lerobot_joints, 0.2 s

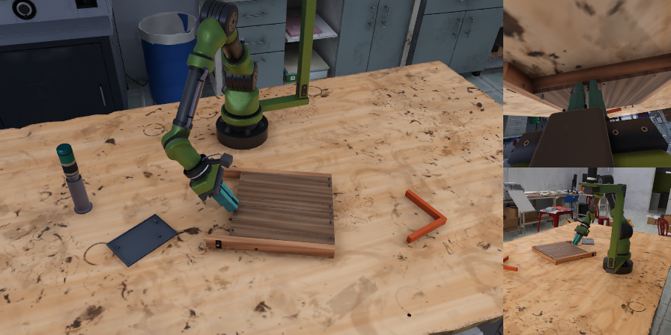R joints 30 33 -12 112 29 69 20, 352 -134 48, 22 52 -82, -92 40 0, 10. Camera 1163 -335 857, -74 23 -64, 30 95 0
{"j1.pos": 29.5, "j2.pos": 32.9, "j3.pos": -11.8, "j4.pos": 112.1, "j5.pos": 29.3, "j6.pos": 68.7, "j7.pos": 20.2, "grip.pos": 11}

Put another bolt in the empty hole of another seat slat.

{"j1.pos": 29.5, "j2.pos": 32.1, "j3.pos": -12.1, "j4.pos": 112.0, "j5.pos": 28.5, "j6.pos": 69.6, "j7.pos": 20.6, "grip.pos": 11}
